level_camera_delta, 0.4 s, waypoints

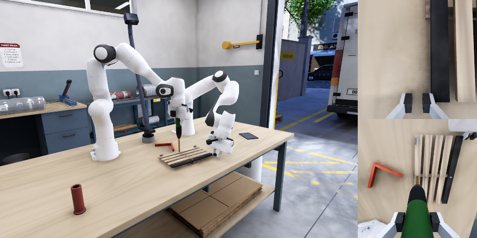R -10 332 1286, 0 100 0, 55 0 -83, 37. L 220 530 1214, -33 92 -21, -54 0 84, 15. Camera 1316, -1 23 97, 100 3 0

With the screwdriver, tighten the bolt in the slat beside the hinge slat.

R526502460523501516463 L500500500
